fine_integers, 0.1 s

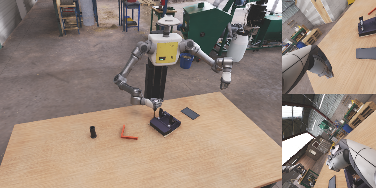R 610 -192 974, -11 99 4, 99 11 3, 0, tips 22 61 116, 21 38 77, 6 37 76, -10 33 70. L 606 343 1018, 0 0 -100, -92 40 0, 0, tips 19 -45 122, 20 -56 123, 7 -48 70, -11 -46 63. Base. Camera 1713 -692 1892, -78 22 -58, 25 97 4
60990,-19180,97370,-10861,-12547,-11692,0,2187,6092,11649,2119,3796,7707,590,3687,7624,-980,3333,6998,60622,34344,101830,-17181,26285,73,0,1883,-4550,12212,1966,-5583,12314,723,-4806,7046,-1118,-4557,6271,0,0,0

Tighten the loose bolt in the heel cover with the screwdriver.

60887,-19101,96890,-10871,-12531,-11675,0,2336,6831,11239,2308,4892,6001,609,4581,6263,-1026,4420,5978,60647,34337,101800,-17185,26292,70,0,1879,-4916,12090,1999,-5188,12116,718,-4819,7077,-1117,-4555,6278,-1,17,1
